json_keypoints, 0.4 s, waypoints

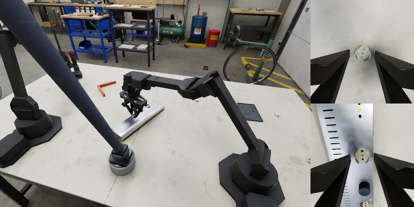R 241 39 54, 1 -2 -100, 43 90 -1, 31. L 422 546 14, -1 1 -100, -54 84 1, 34. Camera -310 -211 571, 77 20 -60, 26 -97 1
{"right": {"points": [240.6, 41.3, 173.9, 230.2, 16.0, 54.3, 252.4, 61.9, 53.5]}, "left": {"points": [423.5, 545.1, 133.5, 407.3, 568.2, 13.9, 436.4, 523.2, 13.2]}}

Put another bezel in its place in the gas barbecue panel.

{"right": {"points": [240.4, 40.6, 173.1, 230.3, 15.8, 53.3, 252.4, 61.7, 52.8]}, "left": {"points": [424.1, 542.9, 131.5, 410.0, 562.9, 11.9, 434.7, 524.7, 11.2]}}
